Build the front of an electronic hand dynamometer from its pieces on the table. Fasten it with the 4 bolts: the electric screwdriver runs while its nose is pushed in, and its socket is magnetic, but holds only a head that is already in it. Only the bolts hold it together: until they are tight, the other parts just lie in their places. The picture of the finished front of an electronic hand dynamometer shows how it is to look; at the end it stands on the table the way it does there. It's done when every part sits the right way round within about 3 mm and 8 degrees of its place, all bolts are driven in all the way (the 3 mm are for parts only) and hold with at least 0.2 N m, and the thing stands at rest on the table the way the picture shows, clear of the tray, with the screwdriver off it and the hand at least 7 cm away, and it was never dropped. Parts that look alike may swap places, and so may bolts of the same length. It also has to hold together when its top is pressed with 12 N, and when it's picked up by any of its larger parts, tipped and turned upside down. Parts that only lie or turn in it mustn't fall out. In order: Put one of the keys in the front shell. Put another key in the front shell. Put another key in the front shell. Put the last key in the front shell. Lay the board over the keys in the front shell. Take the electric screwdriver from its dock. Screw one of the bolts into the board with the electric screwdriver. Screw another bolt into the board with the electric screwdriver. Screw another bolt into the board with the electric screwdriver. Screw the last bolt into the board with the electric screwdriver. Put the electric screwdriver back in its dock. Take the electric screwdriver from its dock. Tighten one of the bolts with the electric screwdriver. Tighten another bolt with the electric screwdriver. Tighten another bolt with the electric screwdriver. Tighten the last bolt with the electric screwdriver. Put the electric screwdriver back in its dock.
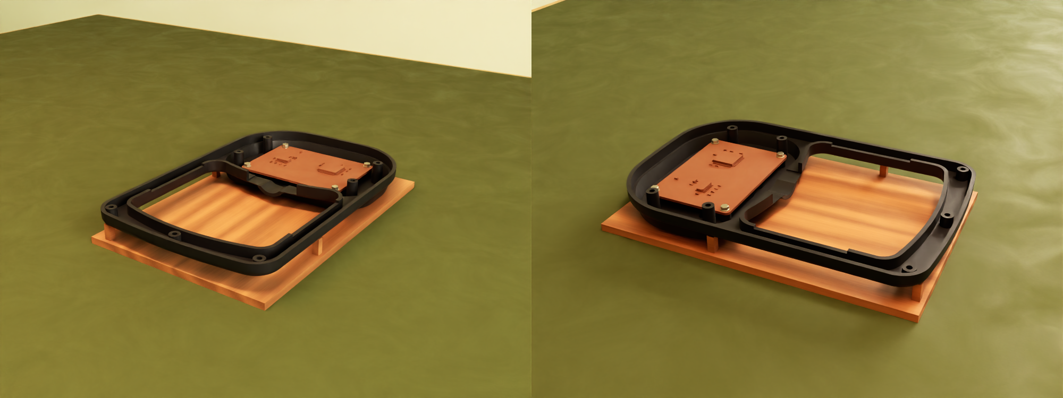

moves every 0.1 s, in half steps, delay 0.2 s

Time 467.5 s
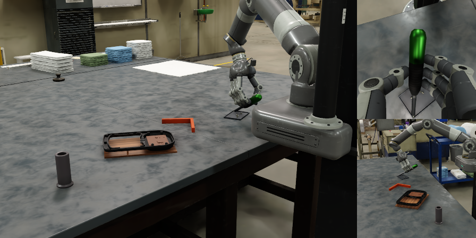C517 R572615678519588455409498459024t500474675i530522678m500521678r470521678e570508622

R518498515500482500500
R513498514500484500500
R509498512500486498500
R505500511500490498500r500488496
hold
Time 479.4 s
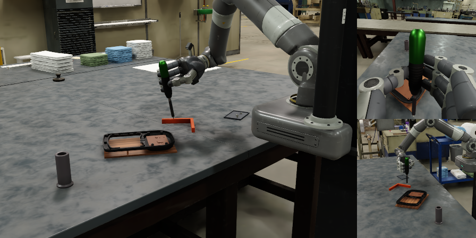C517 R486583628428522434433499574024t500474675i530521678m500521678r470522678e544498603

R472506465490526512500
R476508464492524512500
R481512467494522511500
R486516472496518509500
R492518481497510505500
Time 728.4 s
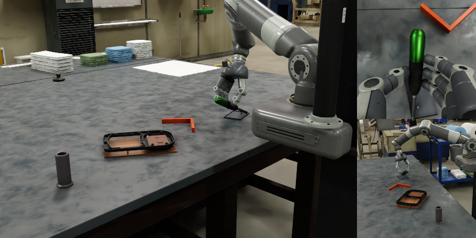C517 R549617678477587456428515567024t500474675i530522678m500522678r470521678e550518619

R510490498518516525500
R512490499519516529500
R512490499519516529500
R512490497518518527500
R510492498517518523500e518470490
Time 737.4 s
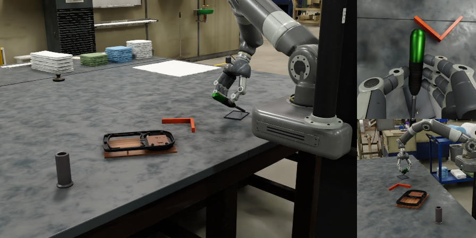C517 R547612675459584464433498574024t500474675i530521678m500522678r470521678e553507615

R471454469492504508500e496472480
R461448461490506510500
R452446457488506513500
R449454454485506518500
R449464452485506518500
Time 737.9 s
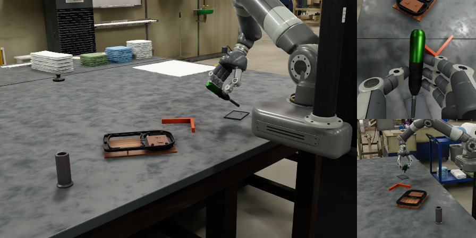C517 R539599667451578461436498576024t500474675i530521678m500521678r470521678e553500610

R446474448485504518500e496482480
R443478445485504518500
R447484446485504518500
R449484446486504519500
R451484443486504519500e495490487
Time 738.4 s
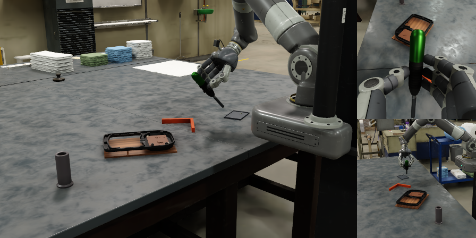C517 R523591653438564455440498580024t500474675i530521678m500521678r470521678e553493604

R450484441485502518500
R451484443485502518500
R455486444486502519500
R455490444486500519500
R456492446486500519500e491502496
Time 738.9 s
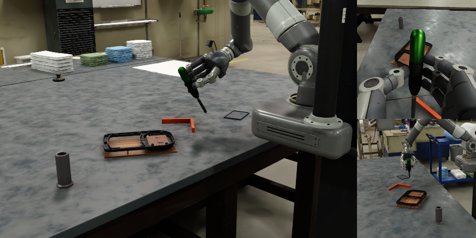C517 R509586637426545450443498582024t500474675i530521678m500521678r470521678e552489599

R455492444487500517500
R455490444487502517500
R455490444486502519500
R456494446488500519500
R454496447488500519500
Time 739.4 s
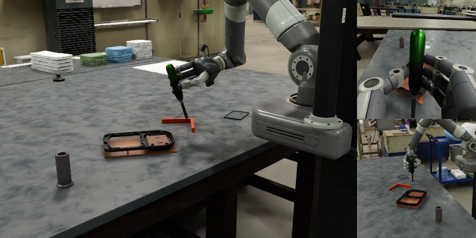C517 R496583621420525446444499583024t500474675i530521678m500521678r470521678e550488598

R455498444488500519500e480516502
R457506444487502517500
R460512447487502515500
R466516456489500515500r500488496
R474520467492500512500
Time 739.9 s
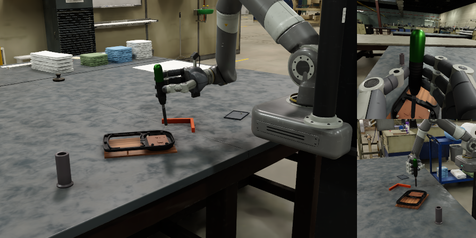C517 R482583606417504445445499583024t500474675i530521678m500521678r470521678e545492598

R483524477494502510500
R488524484
R494520491498500502500
R499514496
R502510500
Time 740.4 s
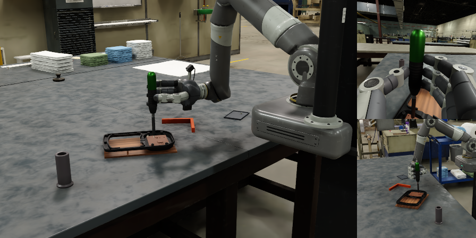C517 R477589599416493446446499584024t500474675i530521678m500521678r470521678e542500603

R502508502
hold
hold
hold
hold
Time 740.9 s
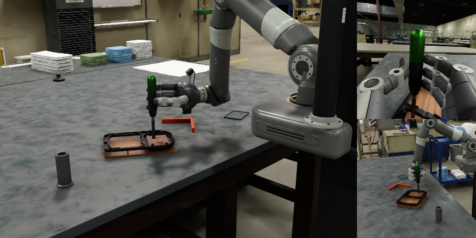C517 R477591598416493446446499584024t500474675i530521678m500521678r470521678e541503605

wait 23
R500498498
R499500494
R498500490
R497500486
R494500483e487498488
R492500483
R492502483
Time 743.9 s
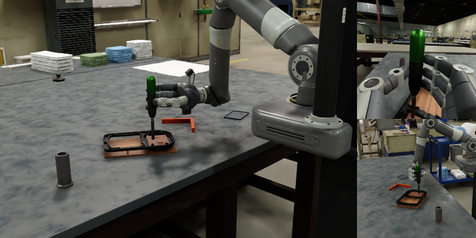C517 R476592596416493446446499584024t500474675i530521678m500521678r470521678e541503604

R495502487
R496502493
R497502497
R500502498
hold
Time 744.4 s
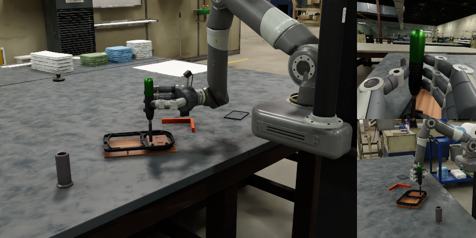C517 R474592593416493446446499584024t500474675i530521678m500521678r470521678e538503602

hold
Ri500488496
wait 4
R500500500
hold
R500502502
hold
hold
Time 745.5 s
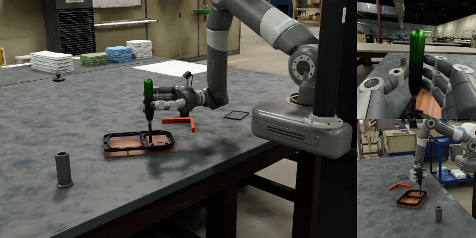C517 R474593593416493446446499584024t500474675i530521678m500521678r470521678e538503602

hold
R498498500
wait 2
R502500498
R504500499
hold
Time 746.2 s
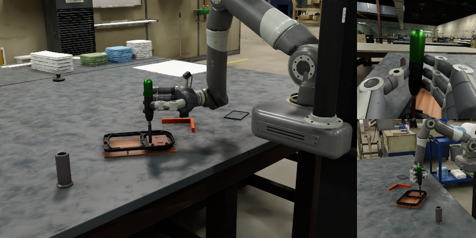C517 R474593593416493446446499584024t500474675i530521678m500521678r470521678e538504602

R502498502
hold
R500498502
R498498502
R498500500
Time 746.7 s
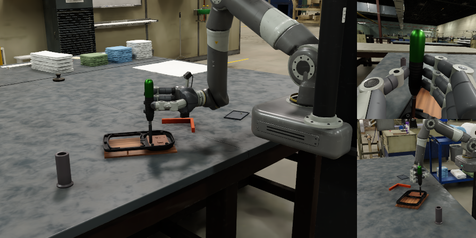C517 R475593593416493446446499584024t500474675i530521678m500521678r470521678e538504603

R498500498
R499500496
Rt500522492
R502498498
R504498499
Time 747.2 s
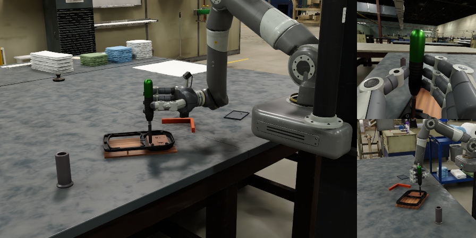C517 R474594593416493446446499584024t500474675i530521678m500521678r470521678e538504603

hold
R500498502
R498500502
hold
hold
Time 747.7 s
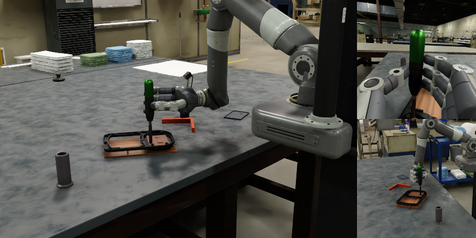C517 R474593593416493446446499584024t500474675i530521678m500521678r470521678e538504603

hold
hold
hold
hold
hold
hold
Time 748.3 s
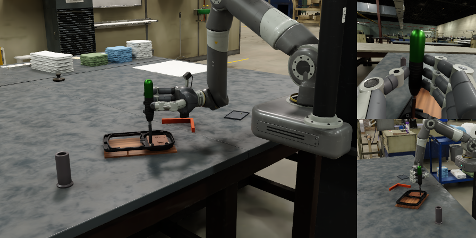C517 R474594593416493446446499584024t500474675i530521678m500521678r470521678e538504603

hold
hold
hold
hold
hold
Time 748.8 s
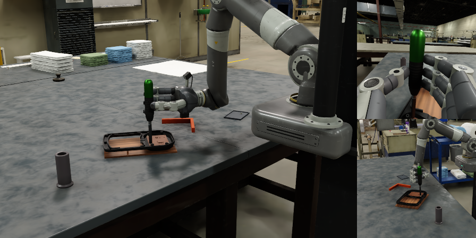C517 R474594593416493446446499584024t500474675i530521678m500521678r470521678e538504603

hold
hold
hold
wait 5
R500500500
hold
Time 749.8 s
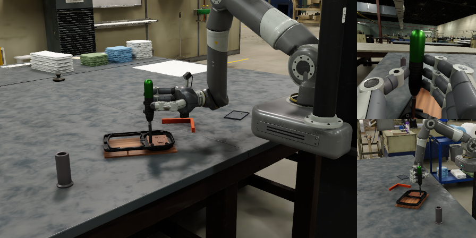C517 R474594593416493446446499584024t500474675i530521678m500521678r470521678e538504603

R500502500
hold
R500502500
R500502500
hold
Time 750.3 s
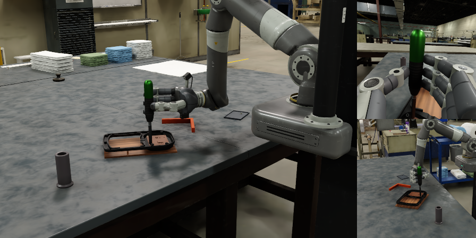C517 R474594593416493446446499584024t500474675i530521678m500521678r470521678e538504603

R502500500
hold
R500500500
hold
hold
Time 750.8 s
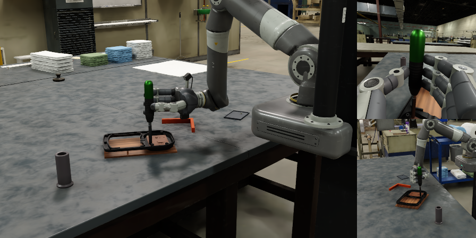C517 R474595593416493446446499584024t500474675i530521678m500521678r470521678e538505603

hold
hold
hold
hold
hold
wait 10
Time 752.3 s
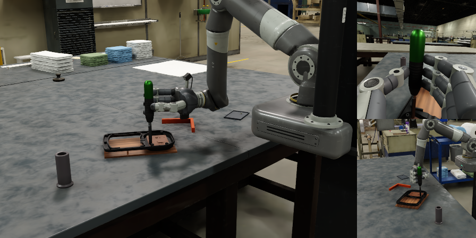C517 R474595593416493446446499584024t500474675i530521678m500521678r470521678e538505603

hold
hold
hold
hold
hold
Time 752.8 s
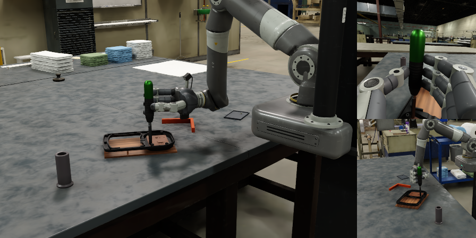C517 R474595593416493446446499584024t500474675i530521678m500521678r470521678e538505603

hold
hold
hold
hold
hold
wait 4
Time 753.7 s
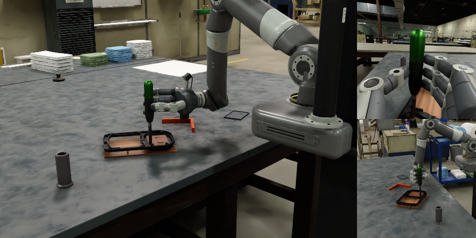C517 R474595593416493446446499584024t500474675i530521678m500521678r470521678e538505603

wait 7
R500500498
hold
hold
R502500500
R502500502
hold
R500502502
R498502502
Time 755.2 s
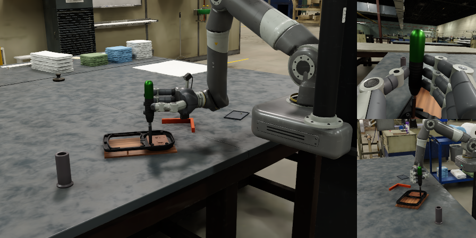C517 R474595593416493446446499584024t500474675i530521678m500521678r470521678e538505603

R496502501
hold
R499502496
hold
R500506500
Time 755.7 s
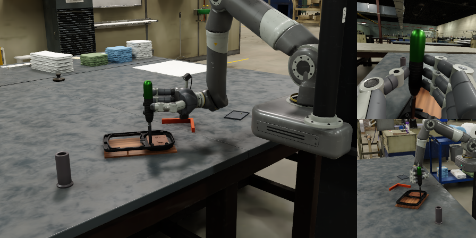C517 R474595593416493446446499584024t500474675i530521678m500521678r470521678e538505603

R500508500
R500508500
R502508500
hold
hold
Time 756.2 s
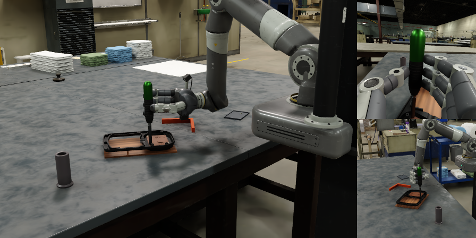C517 R474596593416493446446499584024t500474675i530521678m500521678r470521678e537506604

R502504500
Rm500488496
hold
R500504500
hold
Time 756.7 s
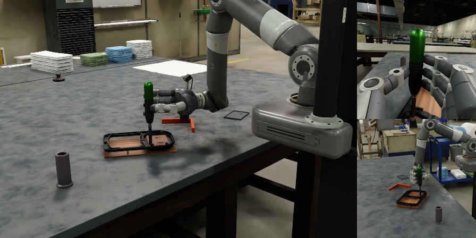C517 R474596593416492446446499584024t500474675i530521678m500521678r470521678e538506604

hold
R500504498
hold
hold
R502504500
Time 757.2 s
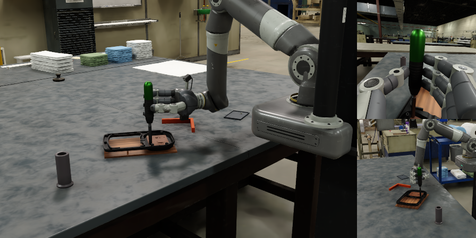C517 R474596593416492446446499584024t500474675i530521678m500522678r470521678e538506604

hold
hold
hold
R500500500
R500496500
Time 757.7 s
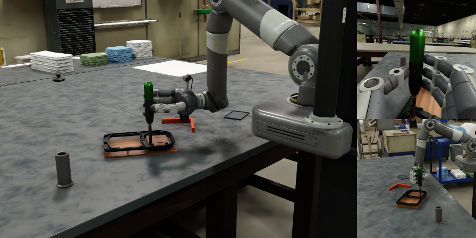C517 R474596593416492446446499584024t500474675i530521678m500522678r470521678e538506604

R500496500
R500498500
hold
hold
hold
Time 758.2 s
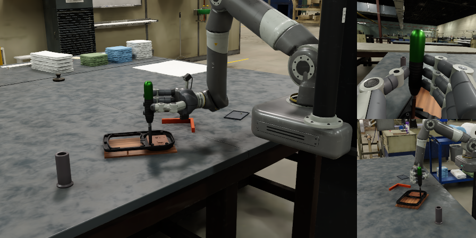C517 R474595593416493446446499584024t500474675i530521678m500522678r470521678e538505604

hold
hold
hold
hold
hold
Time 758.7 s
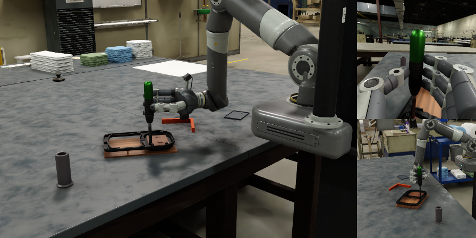C517 R474595593416493446446499584024t500474675i530521678m500522678r470521678e538505604

hold
hold
hold
hold
hold
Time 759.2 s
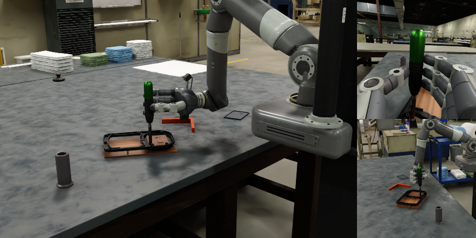C517 R474595593416493446446499584024t500474675i530521678m500522678r470521678e538505604

hold
hold
hold
hold
hold
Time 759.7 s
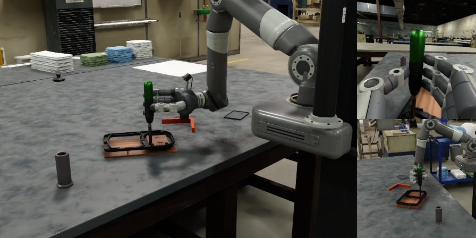C517 R474595593416493446446499584024t500474675i530521678m500522678r470521678e538505604

hold
hold
hold
hold
hold
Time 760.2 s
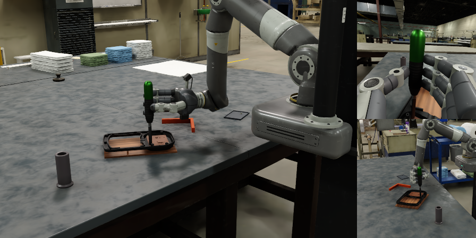C517 R474595593416493446446499584024t500474675i530521678m500522678r470521678e538505604

hold
hold
hold
hold
hold
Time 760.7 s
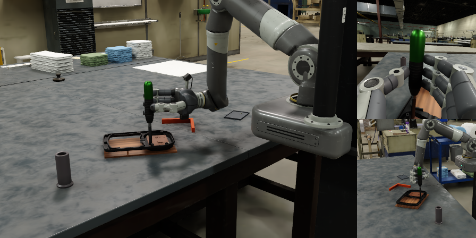C517 R474595593416493446446499584024t500474675i530521678m500522678r470521678e538505604

hold
hold
hold
hold
hold
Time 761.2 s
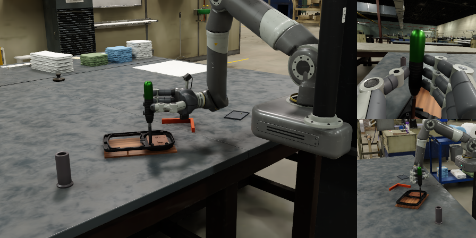C517 R474595593416493446446499584024t500474675i530521678m500522678r470521678e538505604

hold
hold
hold
hold
hold
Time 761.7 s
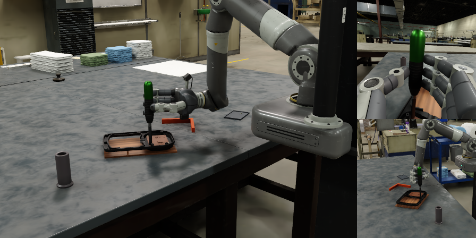C517 R474595593416493446446499584024t500474675i530521678m500522678r470521678e538505604

hold
hold
hold
hold
hold
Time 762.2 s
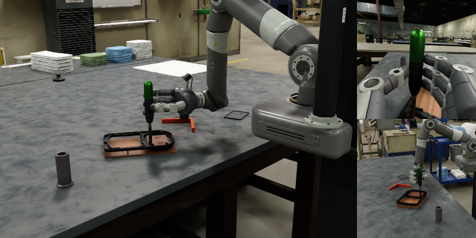C517 R474595593416493446446499584024t500474675i530521678m500522678r470521678e538505604

hold
hold
hold
hold
hold
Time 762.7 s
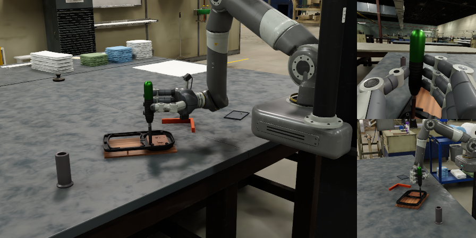C517 R474595593416493446446499584024t500474675i530521678m500522678r470521678e538505604

hold
hold
hold
hold
hold
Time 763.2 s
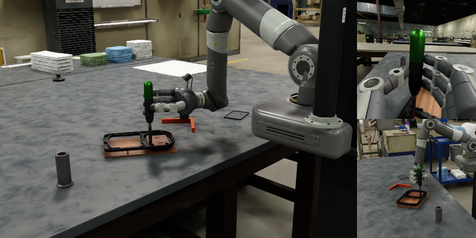C517 R474595593416493446446499584024t500474675i530521678m500522678r470521678e538505604

hold
hold
hold
hold
hold
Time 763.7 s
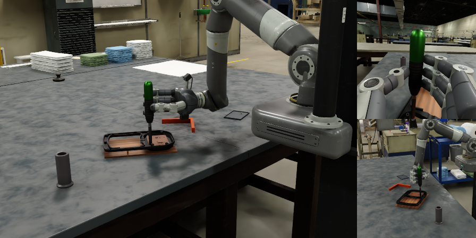C517 R474595593416493446446499584024t500474675i530521678m500522678r470521678e538505604

hold
hold
hold
hold
hold
